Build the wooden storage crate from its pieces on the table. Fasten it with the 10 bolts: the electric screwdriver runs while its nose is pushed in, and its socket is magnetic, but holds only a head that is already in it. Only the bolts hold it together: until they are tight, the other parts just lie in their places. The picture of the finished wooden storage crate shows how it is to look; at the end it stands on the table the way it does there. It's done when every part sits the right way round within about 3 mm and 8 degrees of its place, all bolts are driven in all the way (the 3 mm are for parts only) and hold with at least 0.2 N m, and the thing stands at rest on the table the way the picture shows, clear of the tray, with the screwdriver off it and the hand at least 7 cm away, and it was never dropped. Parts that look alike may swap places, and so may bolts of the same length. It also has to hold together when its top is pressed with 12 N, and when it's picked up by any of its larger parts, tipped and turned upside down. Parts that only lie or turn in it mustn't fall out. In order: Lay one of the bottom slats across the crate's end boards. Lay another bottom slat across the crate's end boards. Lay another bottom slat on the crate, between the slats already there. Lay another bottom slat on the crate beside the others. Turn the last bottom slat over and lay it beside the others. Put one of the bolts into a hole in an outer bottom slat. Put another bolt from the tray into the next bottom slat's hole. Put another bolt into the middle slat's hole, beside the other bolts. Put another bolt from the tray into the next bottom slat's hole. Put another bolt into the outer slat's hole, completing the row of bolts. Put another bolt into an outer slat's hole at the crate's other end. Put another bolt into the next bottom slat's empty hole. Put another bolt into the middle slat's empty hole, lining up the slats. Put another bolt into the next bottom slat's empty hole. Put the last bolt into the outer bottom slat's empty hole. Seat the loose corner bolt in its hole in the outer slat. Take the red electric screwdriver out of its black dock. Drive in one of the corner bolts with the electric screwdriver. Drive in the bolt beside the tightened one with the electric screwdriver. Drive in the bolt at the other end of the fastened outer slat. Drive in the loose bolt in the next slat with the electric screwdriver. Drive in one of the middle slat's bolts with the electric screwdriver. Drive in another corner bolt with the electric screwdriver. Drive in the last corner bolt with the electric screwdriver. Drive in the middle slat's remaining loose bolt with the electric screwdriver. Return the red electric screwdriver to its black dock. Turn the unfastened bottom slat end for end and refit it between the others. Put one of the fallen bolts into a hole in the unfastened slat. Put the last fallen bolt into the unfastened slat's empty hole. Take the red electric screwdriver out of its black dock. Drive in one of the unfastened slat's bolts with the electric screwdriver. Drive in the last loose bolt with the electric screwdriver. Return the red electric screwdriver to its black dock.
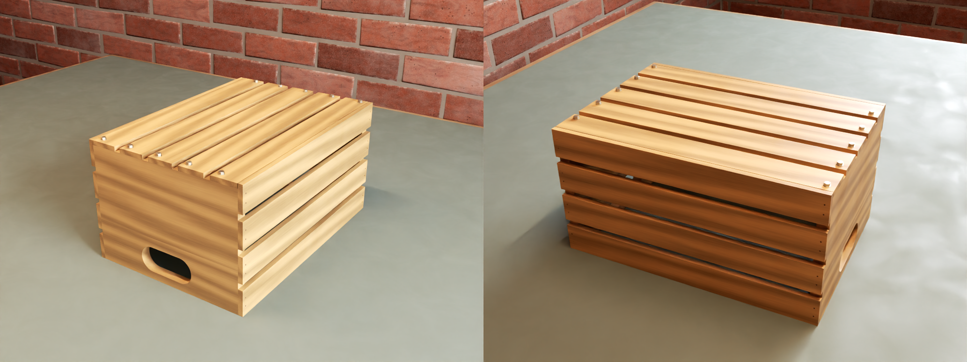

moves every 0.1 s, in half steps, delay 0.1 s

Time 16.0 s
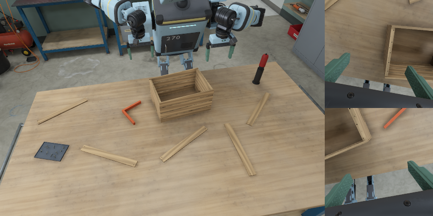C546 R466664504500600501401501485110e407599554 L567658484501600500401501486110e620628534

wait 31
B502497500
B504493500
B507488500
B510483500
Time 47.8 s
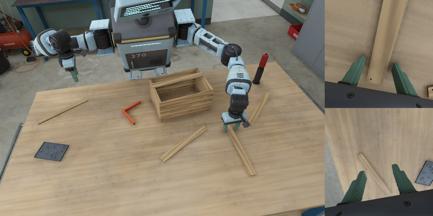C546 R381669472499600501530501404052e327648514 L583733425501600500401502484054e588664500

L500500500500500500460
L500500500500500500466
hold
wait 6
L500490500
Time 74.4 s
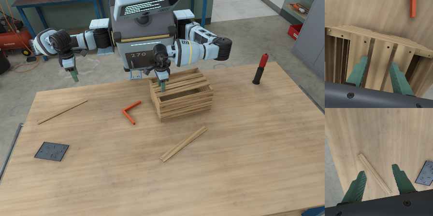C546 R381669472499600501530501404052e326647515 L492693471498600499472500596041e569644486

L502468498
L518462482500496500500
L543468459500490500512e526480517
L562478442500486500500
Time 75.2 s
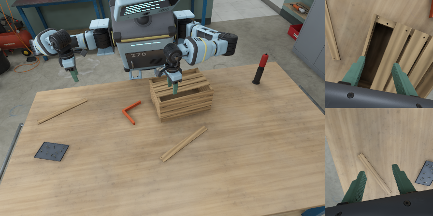C546 R381669472499600501530501404052e326647515 L508685455499600499460500592053e577641491

L569524436500484498500
L563538440500486498500e513514507
Re500504498 L558554443498488500500
L550564448498488500500
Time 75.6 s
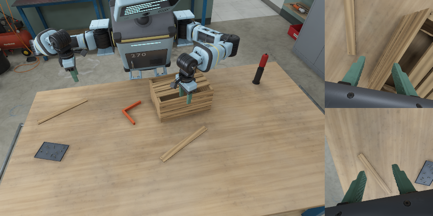C546 R381669472499600501530501404052e327648514 L523690441500600500450500587053e580644493

L545572454498490498500
L544586461500490498500
L540582459500490498500
L536582464500492500500
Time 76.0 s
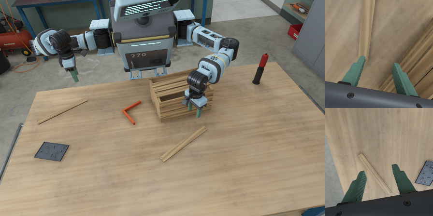C546 R381669472499600501530501404052e327647514 L533704432500600499444501583053e581651493

L529580470498494500500
L520566482498496498500
L507550491
L502528496
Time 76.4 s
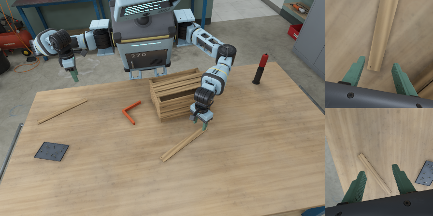C546 R381669472499600501530501404052e327647514 L541723424501600499439501579053e578660491

L500512500500500500500
hold
hold
hold
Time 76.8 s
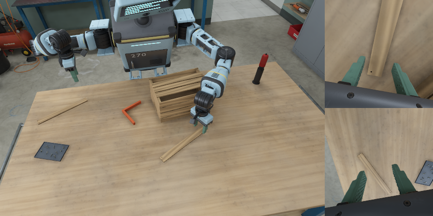C546 R381669472499600501530501404052e327647514 L541727424501600499439501579053e578662491

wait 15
L500504500
L500514498
L502522498500498500500
L502524498
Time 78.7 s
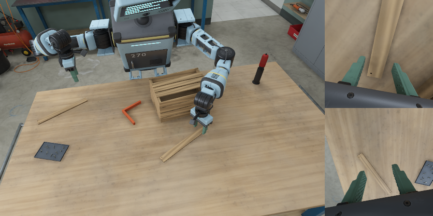C546 R381669472499600501530501404052e327647514 L541728424501600499439501579053e577662491

L502518498
L500512500
hold
L500504500
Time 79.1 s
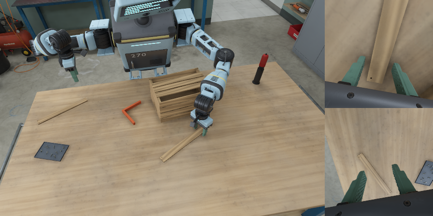C546 R381669472499600501530501404052e327647514 L541732423501600499438501579053e577664491

L500504500500500500460
L500502500500500500460
L500500500500500500460
L500500500500500500467
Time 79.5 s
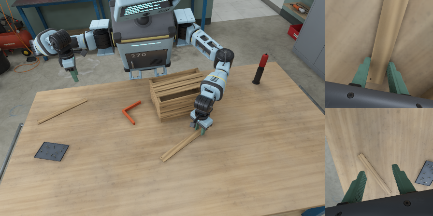C546 R381669472499600501530501404052e327647514 L541733424501600499438501579033e577665491

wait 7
L500490500
L500472500e506480499
L501450506500502500500
L502426518500504500500
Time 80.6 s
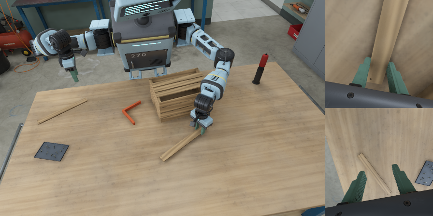C546 R381669472499600501530501404052e327648514 L541730423501600499438501579032e577663491

L505412528500508502500
L509416541500510502500
L512420549500512500500e538458532
L512420551502514500500
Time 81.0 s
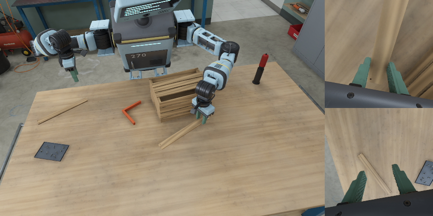C546 R381669472499600501530501404052e327648514 L542713430501600499442501582032e584655495

L512418551502514500500
L512420553502514500500
L515422559500514500500
L516434569500516500500
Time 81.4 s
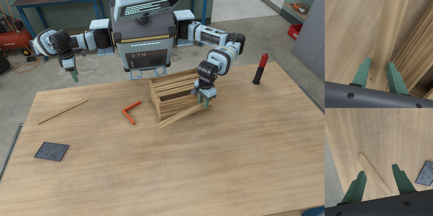C546 R381669472499600501530501405052e326647515 L545695441501600499451501587032e591647502

L517452579502520502500e539480554
Re500502500 L518474586502522502500
L517498581500520500500e537502558
Re502508496 L513526561502516500500
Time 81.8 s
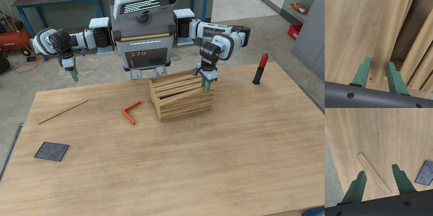C546 R381669472499600501530501404052e326646515 L549683458500600498464502593032e600644514

L506528532
L502534514e507510511
L500520502500502500500
hold
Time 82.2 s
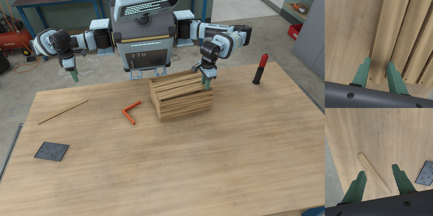C546 R381669472499600501530501404052e327648514 L551689467500600499471501596032e604646521

hold
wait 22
L500502502
L499502506502498496500
L499506506
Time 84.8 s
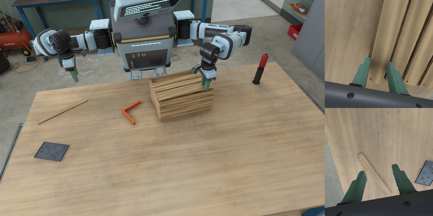C546 R381669472499600501530501404052e327648514 L551691467500600499472501596032e604646521

L498508502
L500508498
L502506496
L502504496
